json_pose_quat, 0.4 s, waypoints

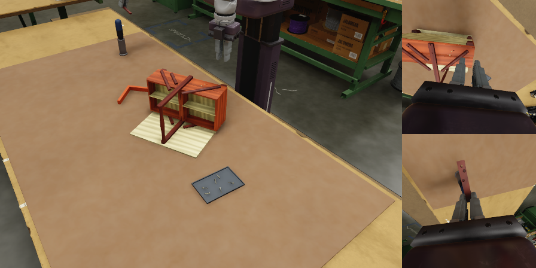R 386 -443 283, 26 -20 -95, 96 12 23, 12. L 360 308 292, 0 0 -100, -37 93 0, 20. Base. Camera 1035 1095 802, -45 -62 -64, -80 59 0
{"right": {"position": [0.386, -0.443, 0.283], "rotation": [0.165, 0.662, 0.731, 0.011], "gripper": 0.012}, "left": {"position": [0.360, 0.308, 0.292], "rotation": [0.001, -0.190, 0.982, 0.001], "gripper": 0.020}, "base": [0.000, 0.000, 0.000]}

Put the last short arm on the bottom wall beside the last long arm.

{"right": {"position": [0.444, -0.360, 0.291], "rotation": [0.251, 0.541, 0.802, 0.041], "gripper": 0.003}, "left": {"position": [0.388, 0.287, 0.293], "rotation": [0.076, -0.146, 0.986, 0.010], "gripper": 0.060}}
